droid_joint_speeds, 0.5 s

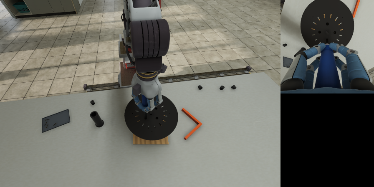R joints 1 41 65 -1 74 -41, 976 -13 276, 0 -2 -100, 76 64 -1, 8, tips 19 -11 145, 18 13 145, -18 6 145, -18 -6 146. Torso joints 380. Base. Camera 1235 -56 672, -62 6 -78, 13 99 -3

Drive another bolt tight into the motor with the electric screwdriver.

[0.00, 0.00, 0.00, 0.00, 0.00, 0.00, 1.00, 0.000, 0.000, 0.000, 0.000, 0.000, 0.000, 0.000, 0.000, -0.002, 0.000, 0.000, 0.000, 0.000, 0.000, 0.000, 0.000]
